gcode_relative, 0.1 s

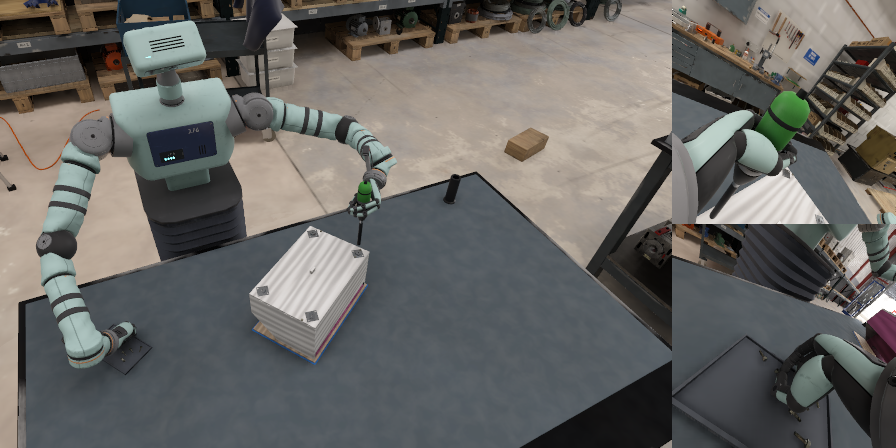R 453 -293 0, -22 -5 -97, -57 82 8, 0, tips 15 34 89, 16 45 90, 5 37 55. L 550 335 364, 17 -96 -20, -98 -18 6, 0, tips 12 -34 103, 17 -39 104, 4 -37 101. Base. Camera 1314 -112 1151, -64 34 -69, 42 90 5

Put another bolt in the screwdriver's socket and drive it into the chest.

T1 G91 G1 X0.0 Y0.0 Z0.0 A0.0 B0.0 C0.0 S0.4
T1 M100 (middle) 0.0 1.0 -0.5
